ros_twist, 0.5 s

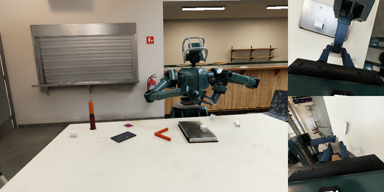R 429 -13 195, 0 91 -41, -1 -41 -91, 24. L 428 1 198, 0 -42 -91, -100 0 1, 37. Base. Camera 1568 -572 467, -98 6 -18, 7 100 -4

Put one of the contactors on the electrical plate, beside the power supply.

right_twist: {linear: {x: 0.000, y: 0.000, z: 0.000}, angular: {x: 0.00, y: 0.00, z: 0.00}}
right_gripper: {position: 0.013}
left_twist: {linear: {x: 0.000, y: 0.000, z: -0.001}, angular: {x: 0.00, y: 0.00, z: 0.00}}
left_gripper: {position: 0.064}
cmd_vel: {linear: {x: 0.000, y: 0.000}, angular: {z: 0.000}}
